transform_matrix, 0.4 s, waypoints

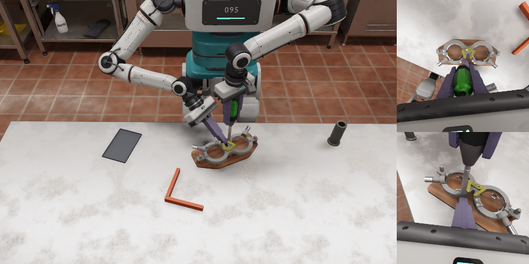R 428 -23 25, 48 59 -64, 78 -63 0, 0. L 438 -6 158, 0 0 -100, 56 -83 0, 33. Base. Camera 1245 -138 984, -67 2 -74, 2 100 0
right matrix: 0.408 0.775 0.483 0.428 0.497 -0.632 0.594 -0.023 0.766 -0.003 -0.643 0.025; gripper: 0.000
left matrix: 0.830 0.557 -0.003 0.438 0.557 -0.830 0.004 -0.006 0.000 -0.005 -1.000 0.158; gripper: 0.033
base: 0.000 0.000 0.000

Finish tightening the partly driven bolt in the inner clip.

right matrix: 0.431 0.772 0.468 0.426 0.513 -0.636 0.577 -0.027 0.743 -0.009 -0.670 0.011
left matrix: 0.835 0.549 -0.004 0.438 0.549 -0.835 -0.003 -0.005 -0.005 0.000 -1.000 0.162; gripper: 0.010
